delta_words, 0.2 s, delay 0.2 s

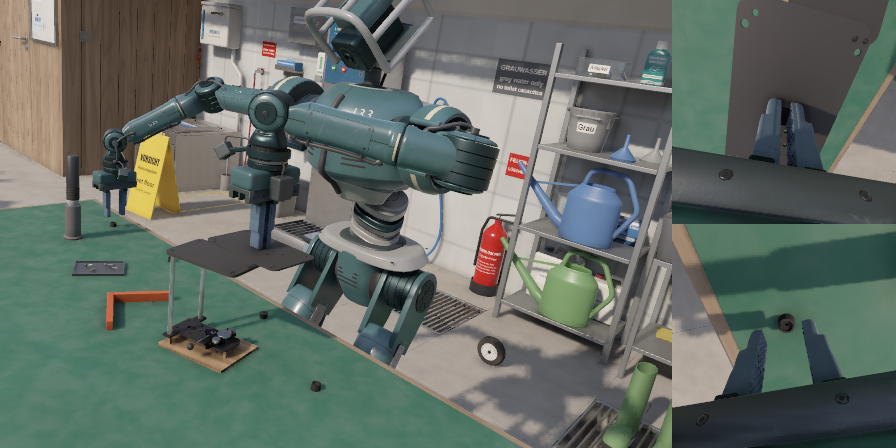R -577 541 1584, 0 100 0, -67 0 -74, 34. L -82 316 877, 1 100 -1, 63 0 78, 7. Base. Camera 1348, 4 30 95, 99 -13 0

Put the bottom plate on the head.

R right 0 L left 78 down 1 away 38 ccw 7 close 7 B500500500
